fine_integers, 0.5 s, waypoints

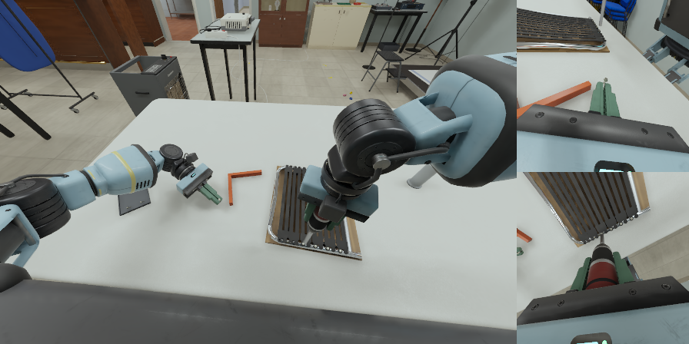R 365 -107 192, -4 1 -100, -33 -94 0, 37. L 479 165 44, -45 -80 -40, -87 49 0, 2. Base. Head 5 50. Camera 197 7 531, 64 5 -76, 8 -100 0
36488,-10720,19162,-30878,5321,584,3673,47890,16461,4405,10378,-17697,6714,187,0,0,0,850,8669

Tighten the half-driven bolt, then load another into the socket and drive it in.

36243,-10631,18521,-30879,5323,608,2509,46102,7612,4452,10372,-17664,6743,0,14,-12,0,841,8668
